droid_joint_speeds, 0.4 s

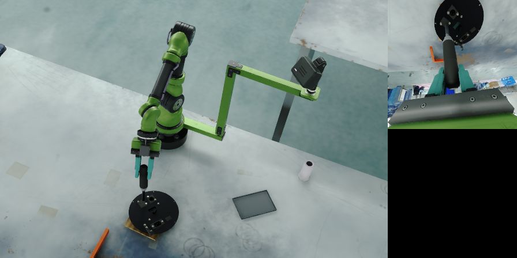R joints 20 -11 24 129 16 33 -38, 379 67 983, 55 17 -82, -29 96 0, 31. Camera 1297 494 2383, -64 -19 -75, -37 92 9

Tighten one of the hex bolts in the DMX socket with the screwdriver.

[0.00, 0.00, 0.00, 0.00, 0.00, 0.00, 0.00, 1.00]
